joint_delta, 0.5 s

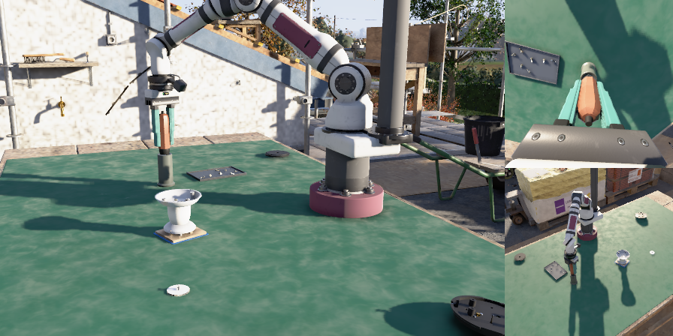R joints 44 46 74 -20 70 8, 359 -341 121, 0 0 -100, 94 33 0, 29. Camera 615 1044 391, -33 -91 -24, -94 34 -1

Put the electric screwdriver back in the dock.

R500502501500497502515
